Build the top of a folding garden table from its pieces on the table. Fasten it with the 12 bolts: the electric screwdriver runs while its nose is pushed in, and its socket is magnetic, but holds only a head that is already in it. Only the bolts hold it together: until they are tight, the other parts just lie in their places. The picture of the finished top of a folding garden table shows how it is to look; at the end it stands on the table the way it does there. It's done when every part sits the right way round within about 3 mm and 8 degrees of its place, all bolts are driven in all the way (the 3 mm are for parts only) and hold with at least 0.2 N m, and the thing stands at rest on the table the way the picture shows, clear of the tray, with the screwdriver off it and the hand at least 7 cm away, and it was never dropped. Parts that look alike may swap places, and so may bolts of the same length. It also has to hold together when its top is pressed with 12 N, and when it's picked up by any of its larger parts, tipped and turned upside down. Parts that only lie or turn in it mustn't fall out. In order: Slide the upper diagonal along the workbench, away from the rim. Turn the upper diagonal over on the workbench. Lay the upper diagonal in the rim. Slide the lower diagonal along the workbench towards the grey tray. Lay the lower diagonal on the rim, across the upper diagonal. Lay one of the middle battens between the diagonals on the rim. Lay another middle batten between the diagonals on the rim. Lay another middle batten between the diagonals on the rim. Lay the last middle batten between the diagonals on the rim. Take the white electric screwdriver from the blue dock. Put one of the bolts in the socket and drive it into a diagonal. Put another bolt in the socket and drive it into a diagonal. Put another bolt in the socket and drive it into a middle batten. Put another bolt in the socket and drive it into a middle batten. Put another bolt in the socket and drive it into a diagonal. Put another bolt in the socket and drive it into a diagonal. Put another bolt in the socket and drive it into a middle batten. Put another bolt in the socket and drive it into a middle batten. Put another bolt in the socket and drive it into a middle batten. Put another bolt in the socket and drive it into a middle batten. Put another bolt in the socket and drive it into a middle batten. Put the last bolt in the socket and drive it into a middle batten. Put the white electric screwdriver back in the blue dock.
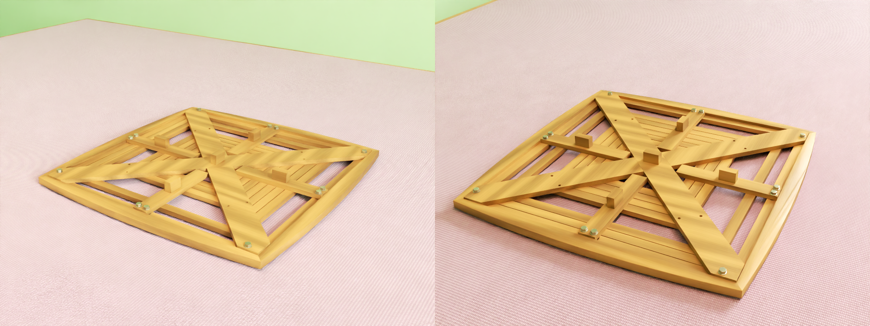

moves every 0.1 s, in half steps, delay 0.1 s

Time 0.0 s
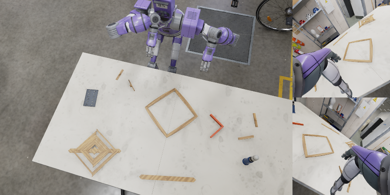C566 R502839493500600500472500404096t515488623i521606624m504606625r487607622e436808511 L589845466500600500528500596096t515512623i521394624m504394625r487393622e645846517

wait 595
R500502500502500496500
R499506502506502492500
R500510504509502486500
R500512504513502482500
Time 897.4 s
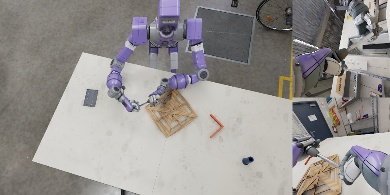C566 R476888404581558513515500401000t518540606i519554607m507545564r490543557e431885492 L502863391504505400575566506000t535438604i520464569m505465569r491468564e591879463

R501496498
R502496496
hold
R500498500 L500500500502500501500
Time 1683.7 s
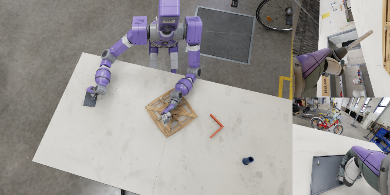C566 R376920439486598484426500567002t518535606i518559607m506544574r490541566e416873503 L526881366518522404591534525000t535436602i520461567m505462566r490465560e581893477

hold
Ri499501501
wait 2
R500502500t499499501
Rt500502501i500497501
Rt500501499i500498499
Rt501504498i501496498m500500497r500500497
R502502501t501504498i501496498
Rm500500497r500500497
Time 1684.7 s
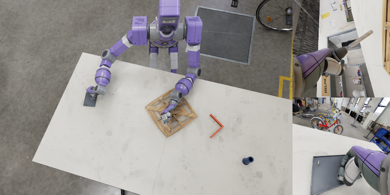C566 R376920439486598484426500567000t518538605i519556606m506544572r490541564e416874503 L526881366518523404591534525000t535436602i520461567m505462566r490465560e581893477

Rm500500497r500500497
Rt500502500i500498500m500500497
R498502499m500500497r500500497 Lr499492494
Rt500502499m500500497r500501497
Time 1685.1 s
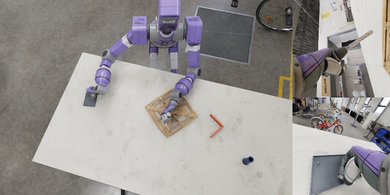C566 R376920439486598484426500567000t518540605i519554606m506544569r490541561e416874503 L526881366518522404591534525000t535436602i520461567m505462566r490465560e581893477

Rt500503499i500498499m500500497 Lm501492494
Rm500500497r500501497
Rm500500497
Rm500501498r500501498
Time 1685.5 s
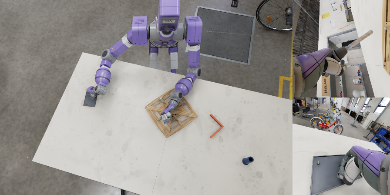C566 R376920439486598484426500567000t518540605i519554606m507544565r490542557e416874503 L526881366518522404591534525000t535436602i520461567m506462566r490465560e581893477

Rm500501498
Rr500501499 Lm500492494
hold
Lm499492493
Re545552488
Li500492491
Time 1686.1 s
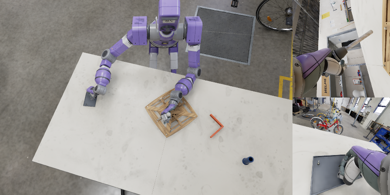C566 R376920439485598484426500567000t518540605i519554607m507545563r490543555e419877503 L526881366518522404591534525000t535436602i520461567m506462566r490465560e581893477

R502504505i501497499
hold
hold
Ri500497499 Li501492491
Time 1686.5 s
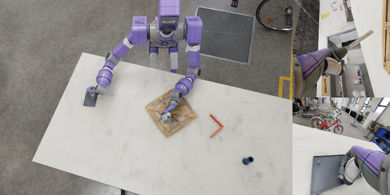C566 R376920439486598484426500567000t518540605i520553607m507545563r490543555e421880502 L526881366518522404591534525000t535436602i520461567m505462566r490465560e581893477

hold
hold
hold
hold
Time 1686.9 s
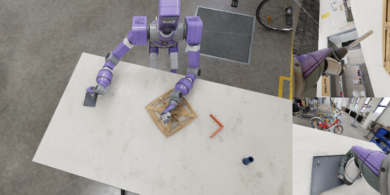C566 R376920439486598484426500567000t518540605i519553607m507545563r490543555e421880502 L526881366518522404591534525000t535436602i520461567m505462566r490465560e581893477

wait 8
Lm501492493
hold
Li501492491
hold
hold
hold
Lm500492493
hold
Lm499492493
hold
hold
hold
hold
hold
Lr500493493
hold
hold
Lm500492494
hold
hold
R503490499500498500500 L499492502
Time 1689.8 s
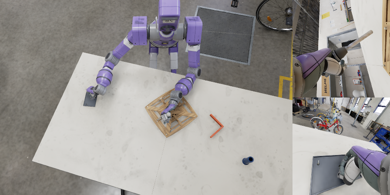C566 R376920439486598484426500567000t518540605i519553607m507545563r490543555e421880502 L526881366518522404591534525000t535436602i520461567m505462566r491465560e581893477

R505474494499496502500 L498484504501498503500
R513462482496486503500t500504498 L498476513501496507500r499492494
R522462468495474506500 L495472524499494511500
R531466459494466508500 L494468537500492513500
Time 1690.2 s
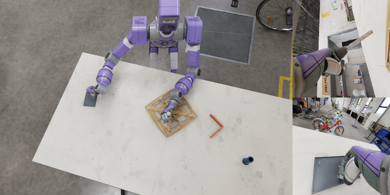C566 R377916437485597483423500564000t518540605i519553607m507545562r490543555e421879502 L525878367519523405590536526000t535436602i520461567m505462566r491465560e580894477

R535466455494464508500 L492464545499490515500
R535464455492464507500 L496460547499488517500
R536464453490462506500 L496458547498486519500e465518532
R533464454490462506500 L495458548498486519500e478512523
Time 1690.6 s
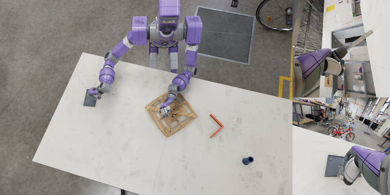C566 R385907427485595473408497540000t518540605i519553607m507545562r490543555e419878503 L525870377524524406582547533000t535436602i520461567m505462566r490465560e572899485

R533464454488462506500 L491458551498488519500e484508519
R533464454489464504500 L489458550498488519500e486506515
R533464454489464504500 L490458548496486518500i502492491e488504507
R531466453488462501500 L491464542497488516500e489502504
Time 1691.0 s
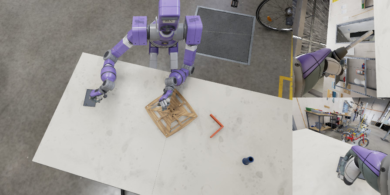C566 R392900416490593464401495515000t518540605i519553607m507545562r490543555e418876503 L523861387528525408572558538000t535436602i520461567m505462566r490465560e570900488

R531466453488462501500 L492470536498490514500m501493493e493500501
R531464453487462500500 L494474531498492510500i501492491e494498499
R529464452487462500500 L496480522498494508500e494500499
R527462453487462498500 L498486513499496506500
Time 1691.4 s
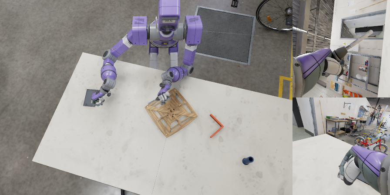C566 R399893406500589455401494488000t518540605i519553607m507545562r490543555e417874503 L522855394532526409564565541000t535436602i521461567m506462566r490465560e568900488

R527460453488462497500
R527464457489464495500 Li500492491m500492494
R529468458489464495500e493484492 L500500500m499492494
R535478468489464495500
